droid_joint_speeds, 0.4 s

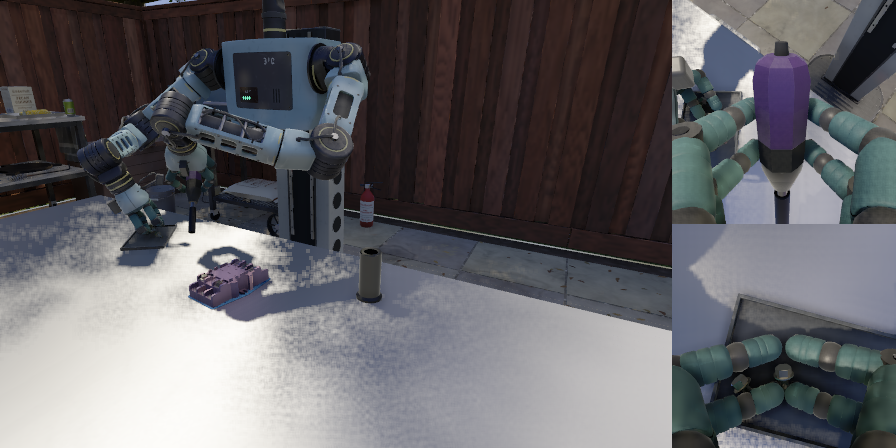R joints 40 35 -56 89 76 -95 -12, 400 -131 5, -36 25 -90, 58 82 0, 2, tips 19 -9 109, 19 9 109, -19 8 108, -19 -8 108. L joints 47 18 -51 92 91 -101 13, 365 -15 144, -51 -43 -74, -64 77 -1, 27, tips 19 20 130, 19 -23 131, -19 -23 131, -19 20 130. Torso joints 671. Base. Camera 998 734 375, -82 -47 -34, -50 87 1

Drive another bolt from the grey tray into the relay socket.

[0.06, -0.17, 0.09, -0.54, 0.36, -0.22, -0.31, 1.00, 0.000, 0.010, 0.000, 0.000, -0.009, 0.000, 0.000, 0.003, 0.001, 0.000, 0.006, 0.003, 0.44, -0.15, -0.88, 0.31, -0.04, 0.06, -0.51, 0.89, 0.000, 0.000, 0.000, 0.000, 0.000, 0.000, 0.000, 0.000, 0.000, 0.000, 0.000, 0.000, -0.002, 0.000, 0.000, 0.000]
